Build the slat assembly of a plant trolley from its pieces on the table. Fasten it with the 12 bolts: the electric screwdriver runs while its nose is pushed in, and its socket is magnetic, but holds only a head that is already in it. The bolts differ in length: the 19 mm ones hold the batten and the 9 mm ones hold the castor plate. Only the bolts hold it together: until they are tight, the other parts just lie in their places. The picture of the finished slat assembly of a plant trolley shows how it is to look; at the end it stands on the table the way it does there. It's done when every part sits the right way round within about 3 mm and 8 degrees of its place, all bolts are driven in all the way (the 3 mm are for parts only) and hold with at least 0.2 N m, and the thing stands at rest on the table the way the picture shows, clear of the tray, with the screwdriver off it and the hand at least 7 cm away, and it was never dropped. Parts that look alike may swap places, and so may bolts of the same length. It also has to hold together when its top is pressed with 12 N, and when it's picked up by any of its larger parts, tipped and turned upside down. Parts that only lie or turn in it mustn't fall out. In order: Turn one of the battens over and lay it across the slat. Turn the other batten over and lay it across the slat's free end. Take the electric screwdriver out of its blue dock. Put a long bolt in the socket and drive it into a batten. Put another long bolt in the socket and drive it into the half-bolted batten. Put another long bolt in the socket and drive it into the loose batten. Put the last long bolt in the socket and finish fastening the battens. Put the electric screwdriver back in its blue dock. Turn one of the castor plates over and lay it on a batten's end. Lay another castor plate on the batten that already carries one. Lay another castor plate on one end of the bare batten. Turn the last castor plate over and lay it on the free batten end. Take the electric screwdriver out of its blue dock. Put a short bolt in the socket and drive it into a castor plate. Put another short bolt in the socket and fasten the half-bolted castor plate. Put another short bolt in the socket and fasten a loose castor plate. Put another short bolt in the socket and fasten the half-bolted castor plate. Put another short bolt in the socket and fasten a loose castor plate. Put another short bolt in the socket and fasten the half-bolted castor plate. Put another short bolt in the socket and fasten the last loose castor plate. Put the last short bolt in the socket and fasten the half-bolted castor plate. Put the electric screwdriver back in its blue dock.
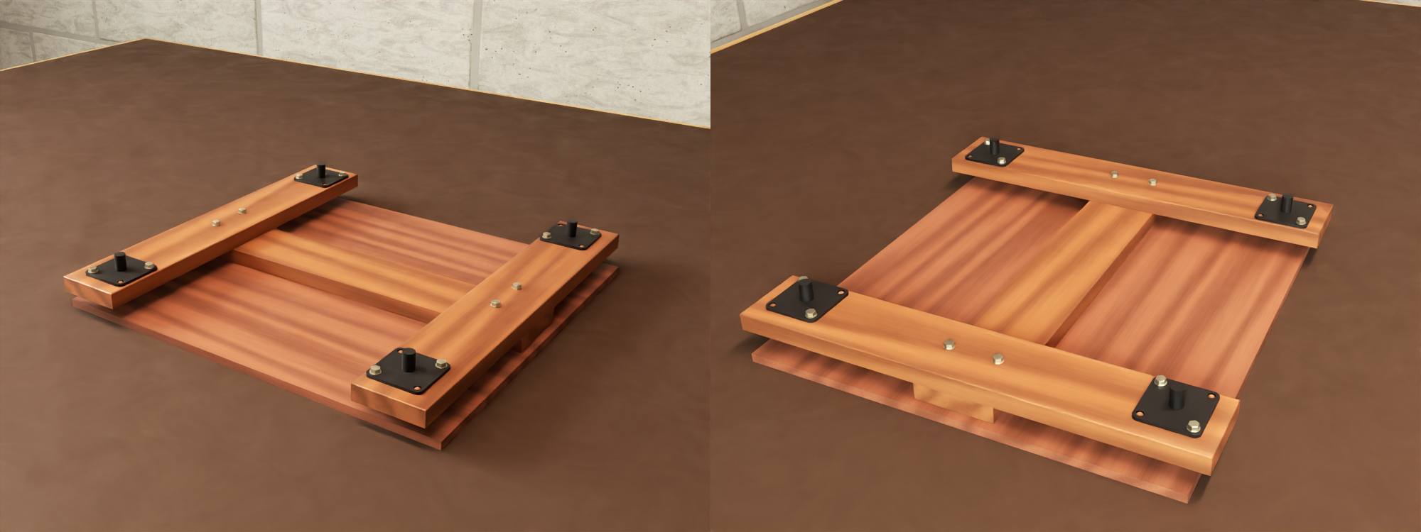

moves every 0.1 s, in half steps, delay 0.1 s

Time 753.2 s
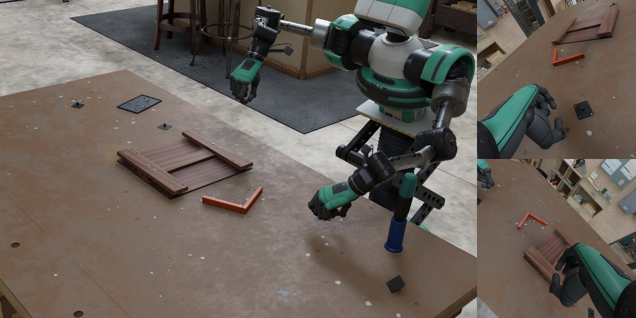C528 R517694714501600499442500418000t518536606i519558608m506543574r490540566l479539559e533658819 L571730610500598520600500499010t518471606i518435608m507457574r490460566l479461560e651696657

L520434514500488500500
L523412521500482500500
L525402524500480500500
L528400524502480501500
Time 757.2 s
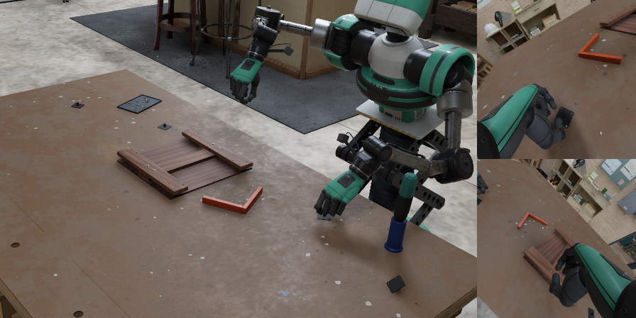C528 R517694714501600500442500418000t518536606i519558608m506543574r490540566l479539559e533658819 L572734623486598516576500565009t518471606i518436608m507457574r490460566l479461560e669716665

L499520506t501491496i502508496
L501516503t501492497i501507497m500500497r500500497l501499497
Lt500504502i499497502m500500499r500500499l500500499
Lt499507504m500500502r500500502l500500502
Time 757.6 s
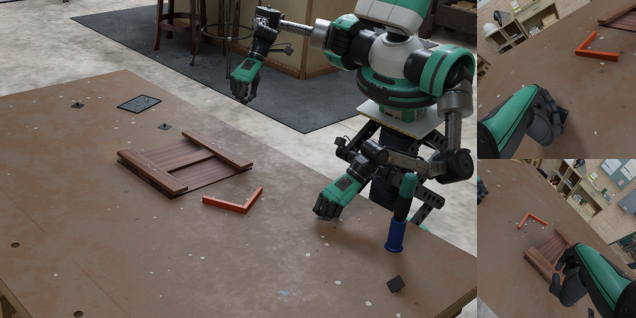C528 R517694714501600499442500418000t518536606i519558608m506543574r490540566l479539559e534658819 L572737624486598516576501565000t518461602i519444604m507457570r491460562l479461556e670717666

L500504500500498500500t499509504i499494504r499499503l500501502
Lt499504502r500500502l500500502
L500498500t500501500i500499500m499500502r500500502l500500502
Lt500499500
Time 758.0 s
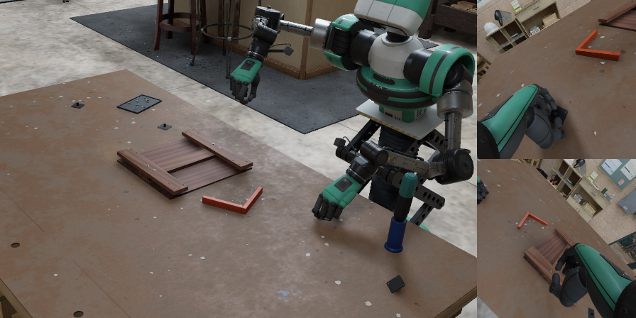C528 R517694714502600500442501418000t518536606i519558608m506543574r490540566l479539559e534658819 L572738624486598515575501566007t517470607i518438608m507457573r490460565l479461558e670718667

Lt500497500i500504500
Lt500495500i500505500
Li500505500
Li501506500
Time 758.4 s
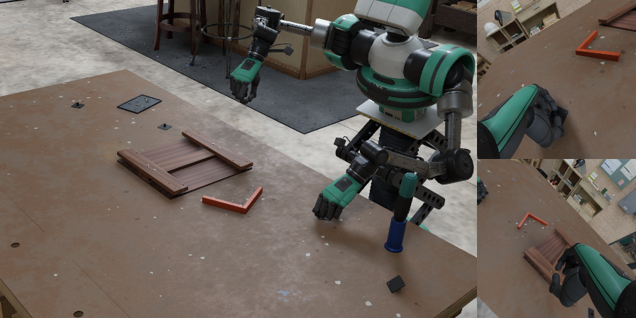C528 R517694714501600499442500418000t518536606i519558608m506543574r490540566l479539559e534658819 L572738624486598515575501566002t517466607i518441608m506457574r490460566l479461560e670717667

Lt500498500i501505500
Li501506500
Lt500501499i500502499
Lt500499498i500503497m500499498r500500497l500499498
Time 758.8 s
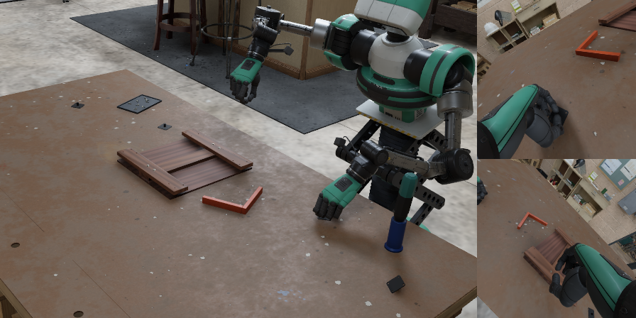C528 R517694714501600499442500418000t518536606i519558608m506543574r490540566l479539559e534658819 L572737624486598515575501566000t517464607i519445609m506457574r490460566l479461560e670717667

Lm501500497l501500497
Lt501496498i501504498m500500497r500500497l501500497
Lm500500497r500500497l500500498
Lm500500497r500500497l500500498
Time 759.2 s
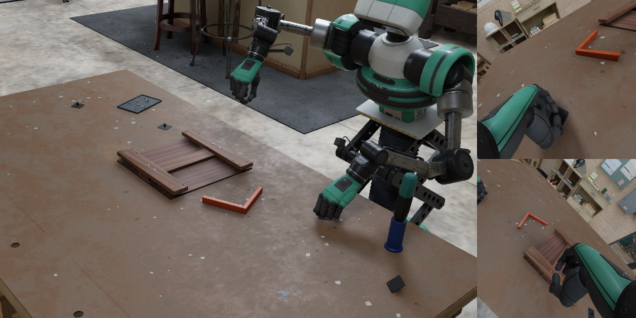C528 R517694714501600499442500418000t518536606i519558608m506543574r490540566l479539559e534658819 L572738624486598515575501566000t517465606i519446608m506457571r490460563l479461557e670717667

Lm500500497l500499498
Lt500497499m500500497r500499498
Lm500499498l500499499
Ll500499499
Lr499499499
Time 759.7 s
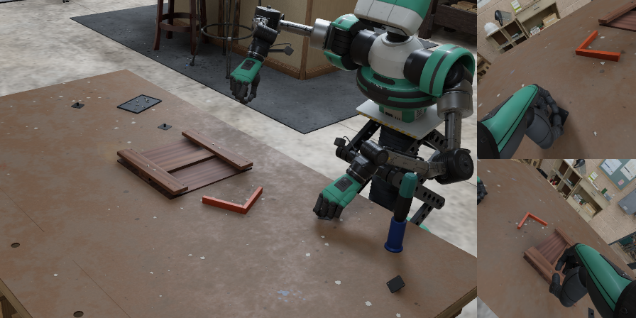C528 R517694714501600499442500418000t518536606i519558608m506543574r490540566l479539559e534658819 L572738624486598515575501566000t518465606i519446608m506456566r491459560l479459554e670717667

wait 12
Lt501497499
hold
hold
hold
hold
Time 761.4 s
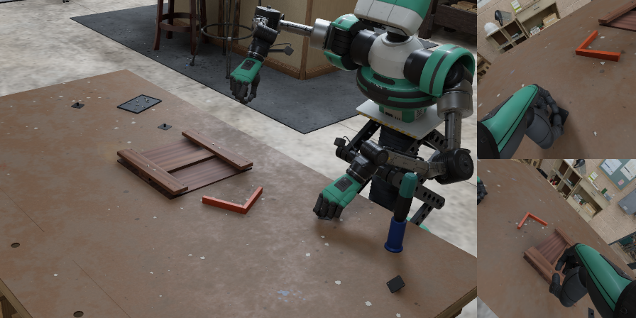C528 R517694714501600499442500418000t518536606i519558608m506543574r490540566l479539559e534658819 L572738624486598515575501566000t518465606i519446608m506456566r490458559l479459554e670717667

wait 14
R492498505 L500488500
R475498518 L500466500
R454498531 L492446514500504500500
R438500542 L476440539500508500500
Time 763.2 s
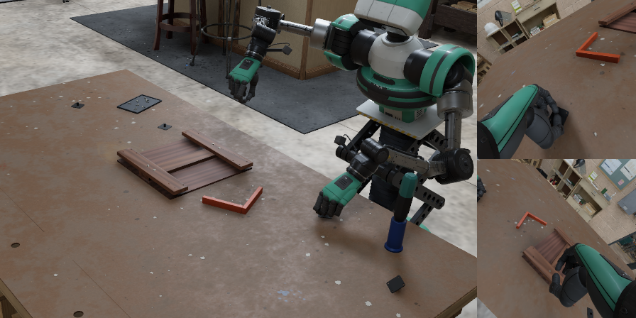C528 R515694715501600500442501418000t518536606i519558608m506543574r490540566l479539559e534658820 L572735624486598516575501566000t518465606i519446608m506456566r490458559l479459554e669717666

R428502550 L459452564500514500500
R426504558 L448472579498516499500
R429504567501498503500e513506540 L444484585500518500500
R437504579 L445484588500520500500
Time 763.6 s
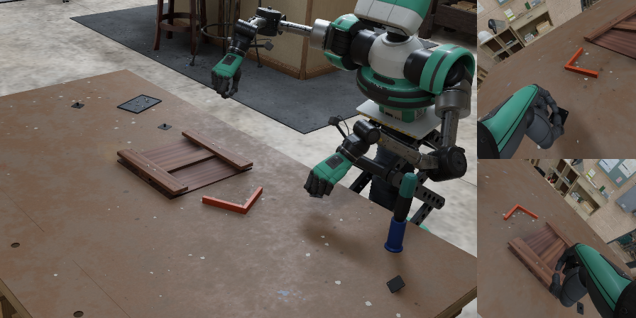C528 R501694725502600499442501418000t518536606i519558608m506543574r490540566l479539559e535660826 L564725636487598516581501559000t518465606i519446608m506456566r490458559l479459554e663715666

R448500587 L446480589500520500500
R460500595 L444484593500520500500
R467498594 L442484593502518501500
R474500590 L444484593502518501500
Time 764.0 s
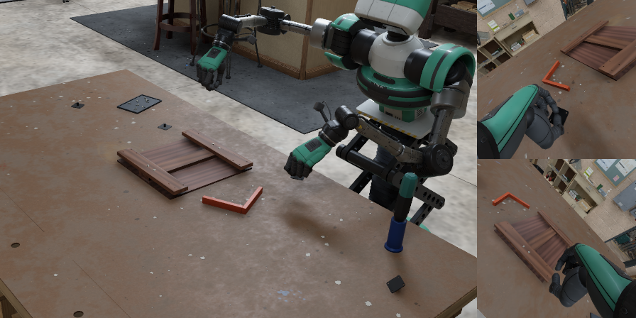C528 R489695743500600500443500418000t518536606i519558608m506543574r490540566l479539559e539662837 L552722654490598518588501547000t518465606i519446608m506456566r490458559l479459554e653714669

R481498575 L448486590499520502500
R486498555 L449486588499520502500
R490500532502500501500 L448486590502518501500e456476507
R495500513 L449484597502518501500e460458490
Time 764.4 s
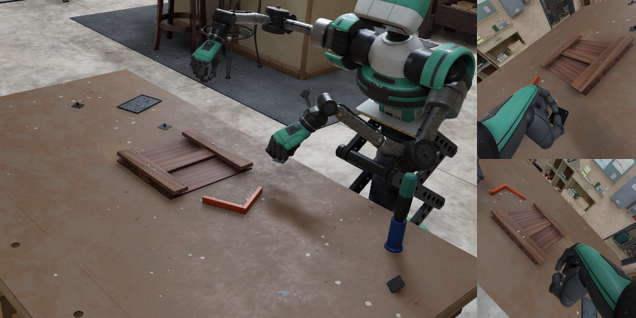C528 R484695758500600500443500418000t518536606i519558608m506543574r490540566l479539559e545664846 L541719674492598519594501534000t518465606i519446608m506456566r490458559l479459554e642713674

R499498502 L452486599500518500500e461450488
L454486596500518500500
L453484593502518501500e450472526
L453486593501520503500
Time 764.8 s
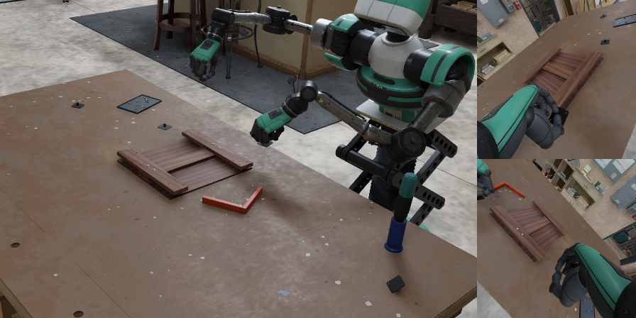C528 R483695760500600500443500418000t518536606i519558608m506543574r490540566l479539559e545664847 L530716694495598520598501522000t518465606i519446608m506456566r490458559l479459554e632704674

L453486591501518503500
L454488592502518501500e451468543
L460490583500516500500e457456528
L468492560499512502500e470456515
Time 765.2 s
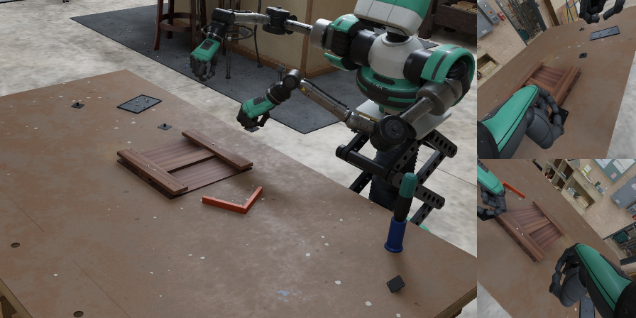C528 R483695760500600500443500418000t518536606i519558608m506543574r490540566l479539559e545664847 L520714714498598521600501508000t518465606i519446608m506456566r490458559l479459554e621698682

L480496537
L491496515502502501500e495486501
hold
hold
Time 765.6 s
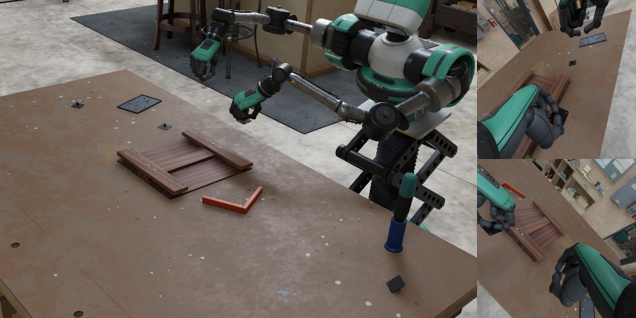C528 R483695760500600500443500418000t518536606i519558608m506543574r490540566l479539559e545664847 L515713723499598521600501502000t518465606i519446608m506456566r490458559l479459554e616692685

hold
hold
B501499500
B506495500
B513490500
